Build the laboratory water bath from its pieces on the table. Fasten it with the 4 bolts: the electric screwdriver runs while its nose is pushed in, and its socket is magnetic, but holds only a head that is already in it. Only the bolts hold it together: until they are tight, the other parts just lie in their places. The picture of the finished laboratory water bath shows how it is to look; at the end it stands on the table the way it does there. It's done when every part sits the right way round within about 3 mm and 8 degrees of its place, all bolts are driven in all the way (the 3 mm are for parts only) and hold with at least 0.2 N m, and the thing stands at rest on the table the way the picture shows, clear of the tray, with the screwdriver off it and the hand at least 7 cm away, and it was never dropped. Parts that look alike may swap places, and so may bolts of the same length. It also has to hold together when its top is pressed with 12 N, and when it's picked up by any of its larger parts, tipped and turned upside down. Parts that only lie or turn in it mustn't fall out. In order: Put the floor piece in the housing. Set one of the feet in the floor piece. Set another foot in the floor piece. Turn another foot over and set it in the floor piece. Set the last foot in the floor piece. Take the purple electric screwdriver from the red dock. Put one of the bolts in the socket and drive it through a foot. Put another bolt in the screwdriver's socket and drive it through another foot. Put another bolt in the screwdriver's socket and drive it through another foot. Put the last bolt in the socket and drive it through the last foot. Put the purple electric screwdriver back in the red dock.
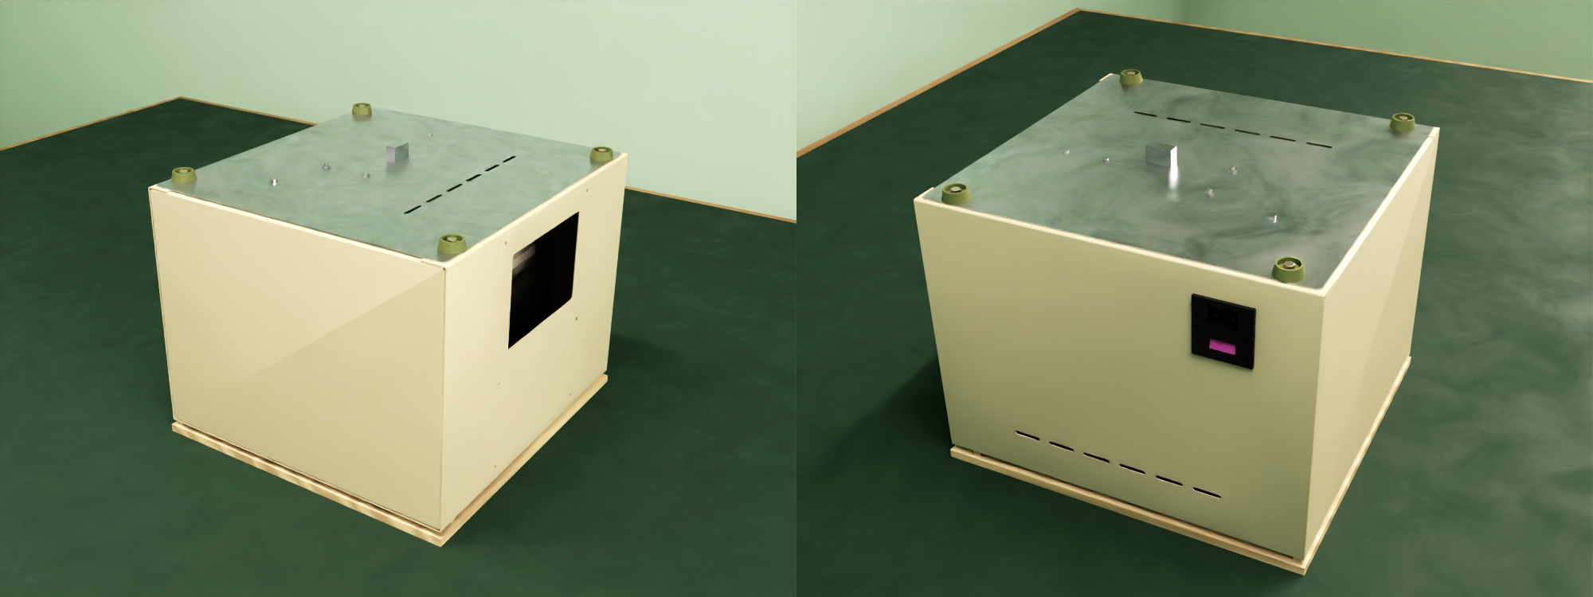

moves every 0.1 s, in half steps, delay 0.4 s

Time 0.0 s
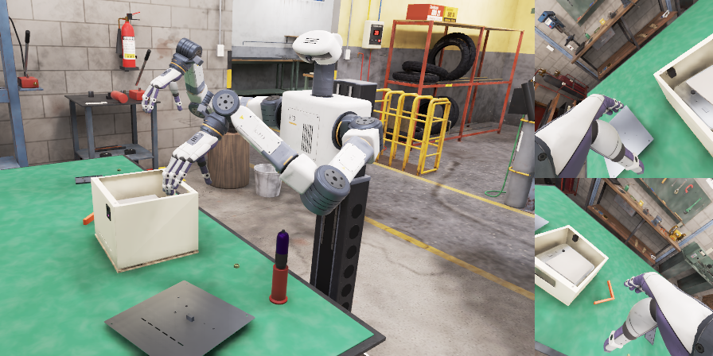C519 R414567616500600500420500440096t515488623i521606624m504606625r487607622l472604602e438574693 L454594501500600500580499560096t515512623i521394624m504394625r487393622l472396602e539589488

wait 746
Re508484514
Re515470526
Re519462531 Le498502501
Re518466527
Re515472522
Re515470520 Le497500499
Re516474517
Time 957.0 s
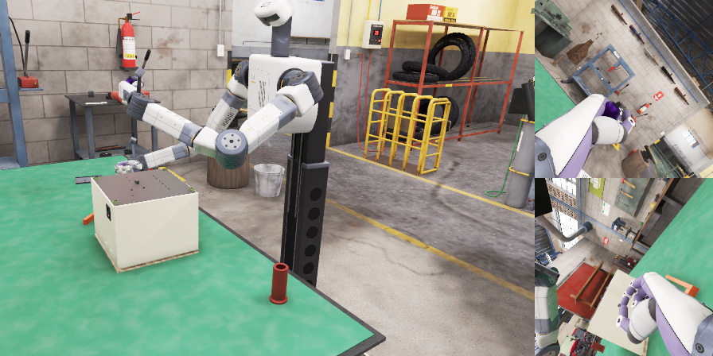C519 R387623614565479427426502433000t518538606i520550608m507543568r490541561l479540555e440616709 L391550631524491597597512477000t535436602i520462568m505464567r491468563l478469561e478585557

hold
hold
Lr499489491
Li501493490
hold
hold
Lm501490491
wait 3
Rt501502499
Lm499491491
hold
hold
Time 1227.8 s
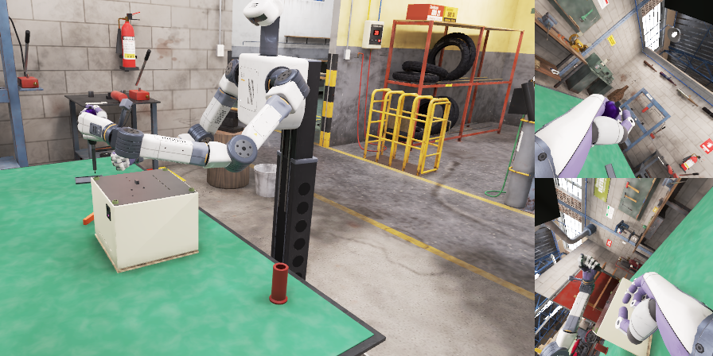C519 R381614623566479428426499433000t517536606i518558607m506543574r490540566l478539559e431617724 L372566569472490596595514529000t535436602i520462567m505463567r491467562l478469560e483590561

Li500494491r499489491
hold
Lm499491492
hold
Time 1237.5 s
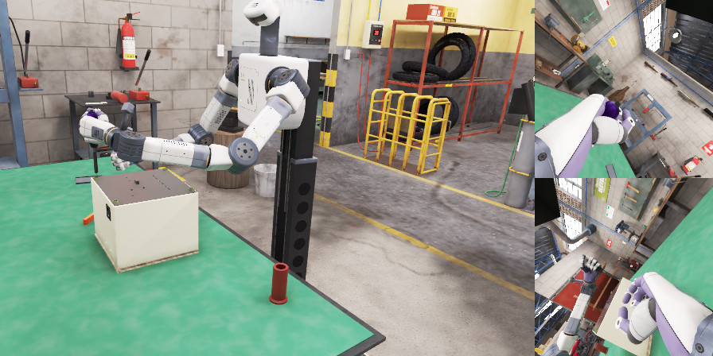C519 R381614623566479428426499433000t517536606i518558607m506543574r490540566l478539559e431617724 L372568570472491595594514530000t535436602i520462567m506463567r491467563l478469560e484591561

hold
Lr499490491
L500498500
hold
L499504498
L500506500m499491492e501496497
L500506500
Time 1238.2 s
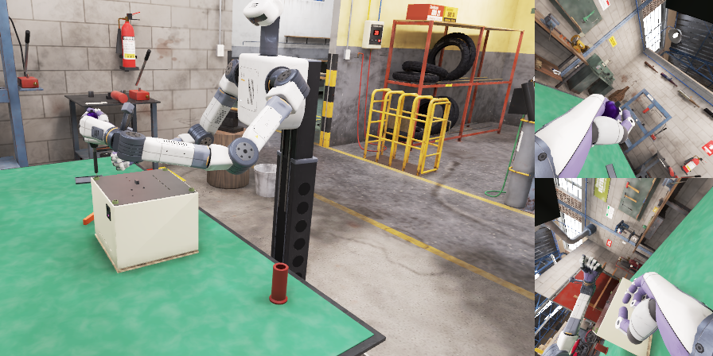C519 R381614623566479428426499433000t517536606i518558607m506543574r490540566l478539559e431617724 L372568570472491595594514530000t535436602i520462567m506463567r491467563l478469560e484591561

hold
hold
hold
hold
hold
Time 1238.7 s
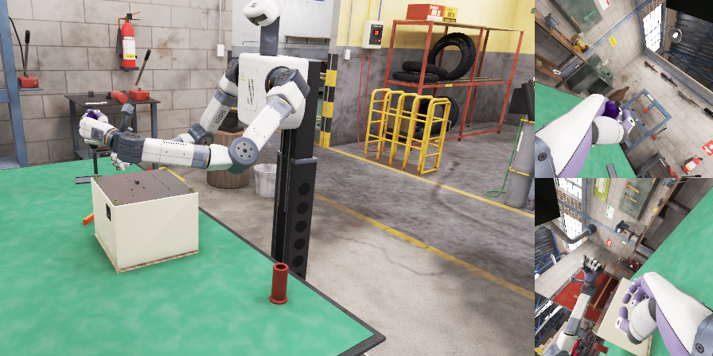C519 R381614623566479428426499433000t517536606i518558607m506543574r490540566l478539559e431617723 L372569570472491595594514529000t535436602i520462567m505463567r491467563l478469560e484591561

hold
Lm500491492
hold
hold
hold
hold
hold
hold
hold
hold
Ll499490487
hold
hold
hold
hold
hold
hold
hold
hold
hold
hold
Lm500491492
hold
L500500500
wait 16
Li500494491
hold
Ll500490488
hold
hold
hold
hold
hold
hold
Lm500490492
hold
hold
hold
hold
Li501494491
L502500499
hold
hold
hold
hold
hold
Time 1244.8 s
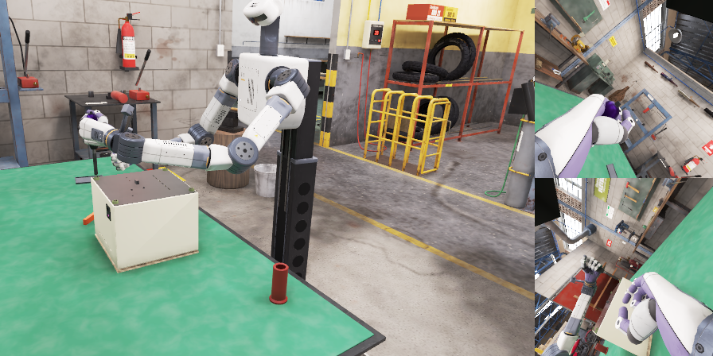C519 R381614623566479428426499433000t517536606i518558607m506543574r490540566l478539559e431617723 L372569570472491595594514530000t535436602i520462567m506463567r491467563l478469560e484591561

hold
hold
hold
hold
hold
Ll499490487
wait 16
Lm499491492
hold
hold
L503502501
L503504501
Li500494491
hold
hold
hold
hold
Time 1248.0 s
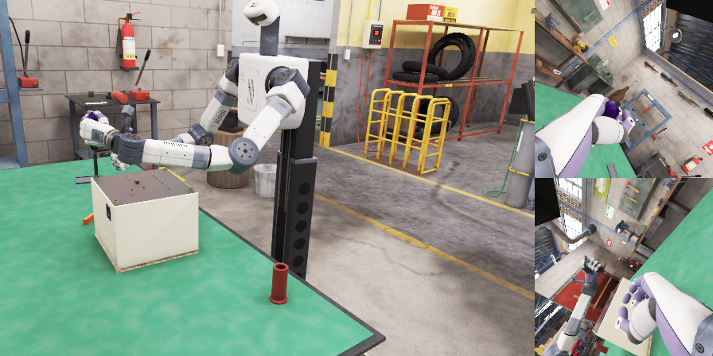C519 R381614623566479428426499433000t517536606i518558607m506543574r490540566l478539559e431617723 L372569570472491595594515529000t535436602i520462567m505463567r491467563l478469560e484591561

hold
Lm500490492
hold
hold
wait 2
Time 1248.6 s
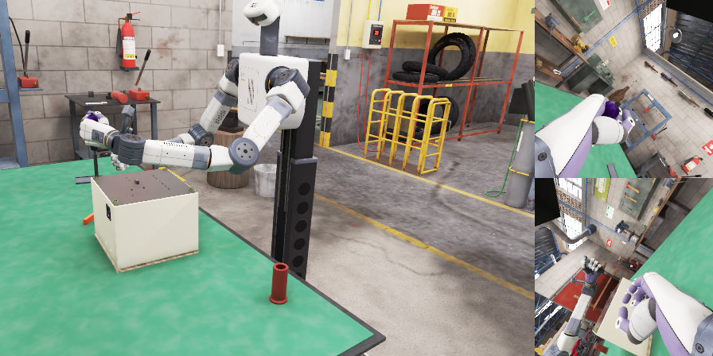C519 R381614623566479428426499433000t517536606i518558607m506543574r490540566l478539559e431617723 L372570570472491595594514530000t535436602i520462567m505463567r491467563l478468560e484591561

Li501494491
hold
hold
hold
hold
hold
hold
Lm500491492
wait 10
Ll500489488
hold
hold
hold
L500500500
L498500501
hold
L498498501
hold
Li500494491
L500500500l499490488
L500502500
L500504500
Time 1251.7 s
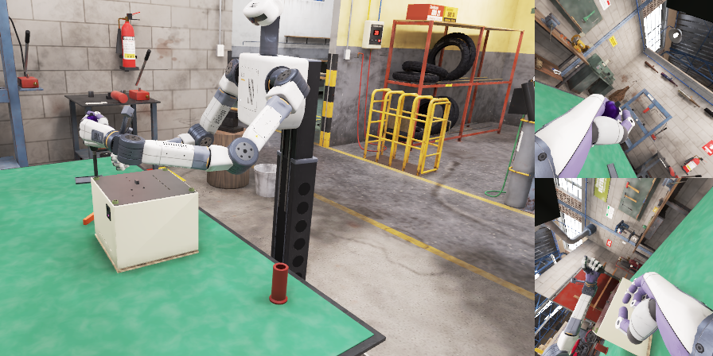C519 R381614623566479428426499433000t517536606i518558607m506543574r490540566l478539559e431617723 L372570570472491595594514530000t535436602i520462567m505463567r491467563l478468560e484591561

hold
L500502500
hold
hold
hold
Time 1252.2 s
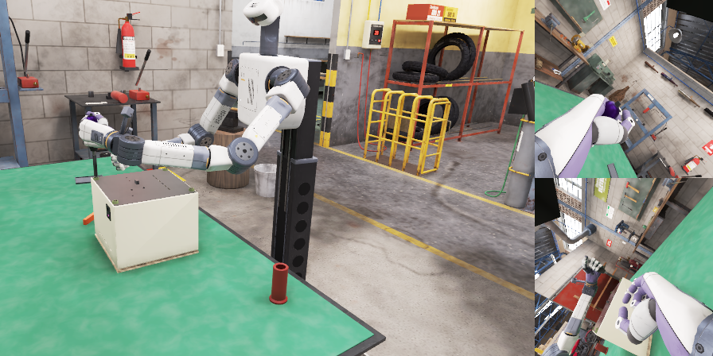C519 R381614623566479428426499433000t517536606i518558607m506543574r490540566l478539559e431617723 L372570570472491595594514530000t535436602i520462567m505463567r491467563l478469560e483591561

Li501494491
hold
Ll499490487
hold
hold
Lm500490492
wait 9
Lr498490491
hold
hold
hold
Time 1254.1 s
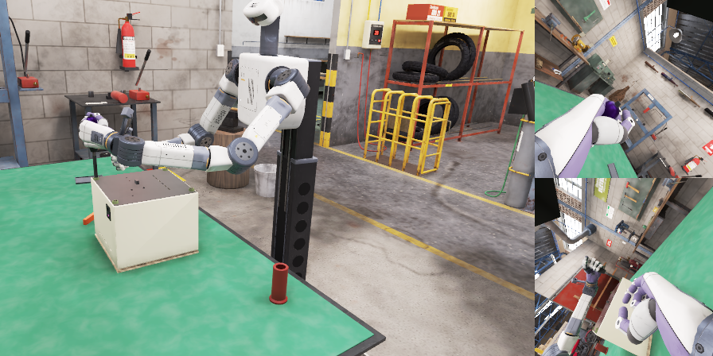C519 R381614623566479428426499433000t517536606i518558607m506543574r490540566l478539559e431617723 L372571570472491595594514530000t535436602i520462567m506463567r491467563l478469560e483591561

hold
Li500494491
hold
hold
Lr499490491
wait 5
Li501494491
hold
hold
hold
hold
Lr499489491
hold
hold
Ll500490487
hold
hold
Lm499490492
hold
hold
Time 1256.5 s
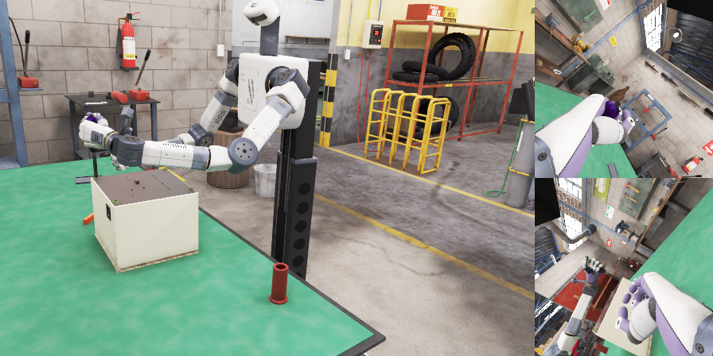C519 R381614623566479428426499433000t517536606i518558607m506543574r490540566l478539559e431617723 L372571570472491595594514530000t535436602i520462567m505463567r491467563l478469560e483591561

hold
hold
hold
hold
hold
hold
Li500494491
hold
Lm500490492
hold
Ll499490488
hold
hold
hold
hold
Li501494491
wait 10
Lm500491492
hold
hold
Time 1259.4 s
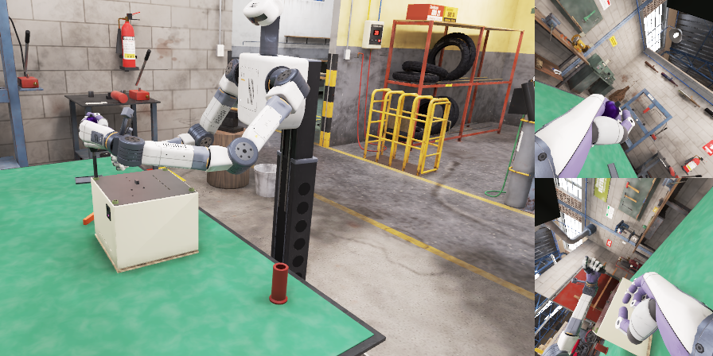C519 R381614623566479428426499433000t517536606i518558607m506543574r490540566l478539559e431617723 L372571570472491595594514530000t535436602i520462567m505463567r491467563l478469560e483591561

hold
hold
hold
hold
hold
Li500494491
hold
hold
hold
Ll500490487
hold
hold
hold
hold
hold
Li501494491l499490487
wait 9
L501502502
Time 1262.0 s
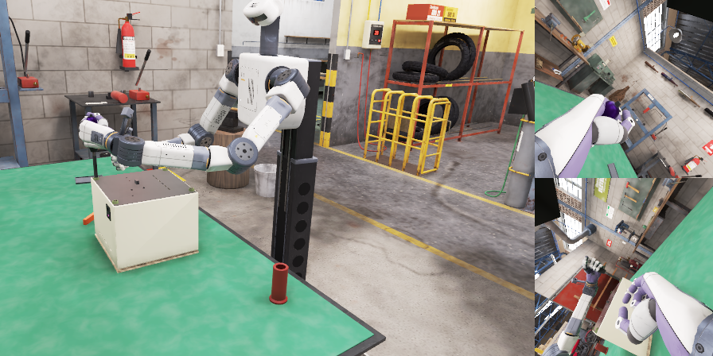C519 R381614623566479428426499433000t517536606i518558607m506543574r490540566l478539559e431617723 L372571570472491595594514530000t535436602i520462567m506463567r491467563l478469560e483591561

L501506502
L501508502
L498512501
L498514501
L500514500
L499514498
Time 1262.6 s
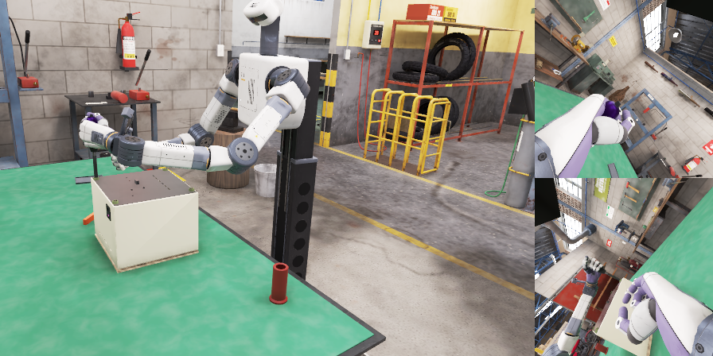C519 R381614623566479428426499433000t517536606i518558607m506543574r490540566l478539559e431617723 L372571570472491595594515529000t535436602i520462567m506463567r491467563l478469560e483591562

hold
Li500494491
hold
hold
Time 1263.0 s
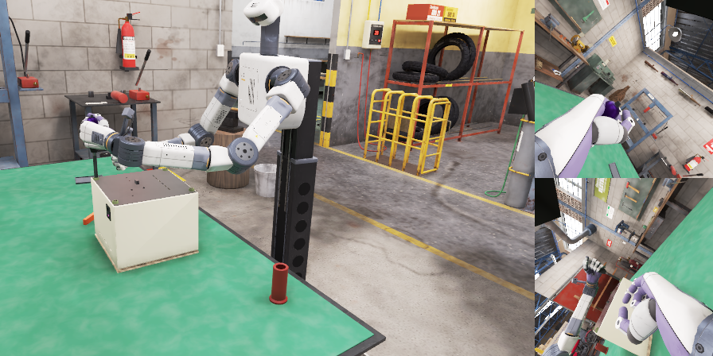C519 R381614623566479428426499433000t517536606i518558607m506543574r490540566l478539559e431617723 L372572570472492596594515529000t535436602i520462567m506463567r491467563l478469560e483592562

Lr498490492
hold
L499512498
hold
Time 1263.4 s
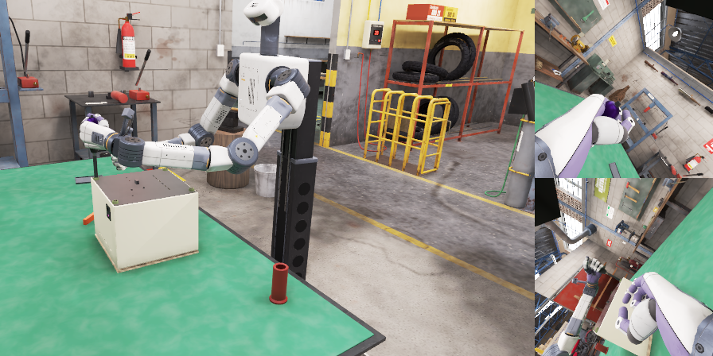C519 R381614623566479428426499433000t517536606i518558607m506543574r490540566l478539559e431617723 L372572570472492596594515529000t535436602i520462567m506463567r491467563l478469560e483591562

hold
L499512498l500490488
hold
hold
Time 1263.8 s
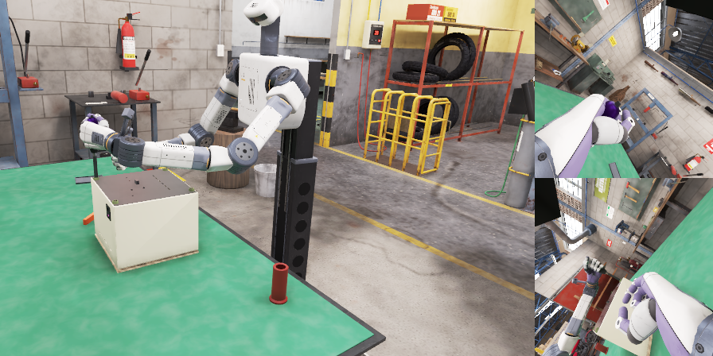C519 R381614623566479428426499433000t517536606i518558607m506543574r490540566l478539559e431617723 L372572570472492596594515529000t535436602i520462567m506463567r490467563l478469560e483592562

hold
L497512497r499490491
hold
hold
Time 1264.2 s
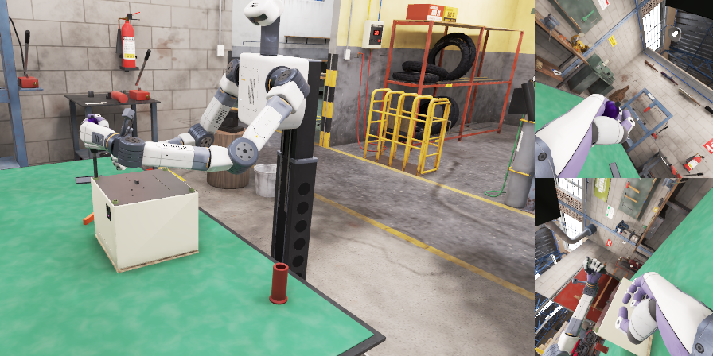C519 R381614623566479428426499433000t517536606i518558607m506543574r490540566l478539559e431617723 L372572570472492596594515529000t535436602i520462567m506463567r490467563l478469560e483592562

hold
Lm500490493l499490488
L497510497
hold
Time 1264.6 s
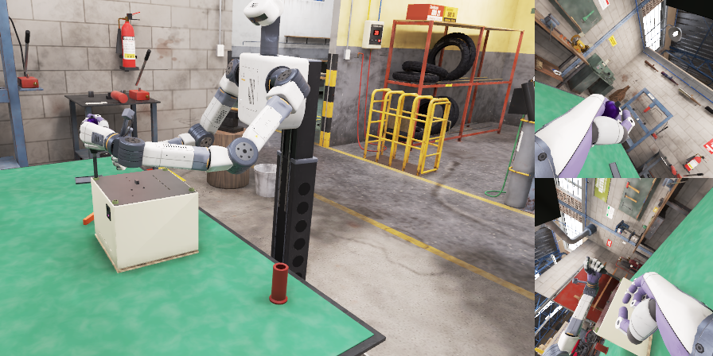C519 R381614623566479428426499433000t517536606i518558607m506543574r490540566l478539559e431617723 L372572570472492596594515529000t535436602i520462567m506463567r491467563l478469560e483592562

L497510499
Li501494491
L499512498m499491492
hold
